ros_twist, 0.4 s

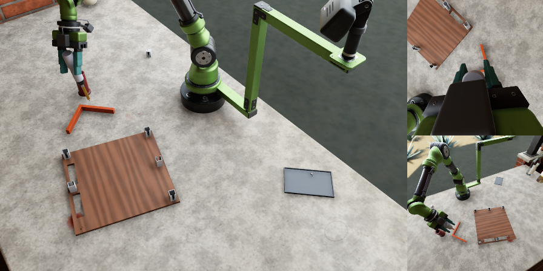R 395 -185 208, 36 34 -87, 60 -79 -6, 39. Camera 659 857 970, -41 -54 -74, -79 61 0

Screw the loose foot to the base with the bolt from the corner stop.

twist: {linear: {x: -0.047, y: 0.093, z: 0.032}, angular: {x: -0.12, y: 0.43, z: -0.88}}
gripper: {position: 0.000}
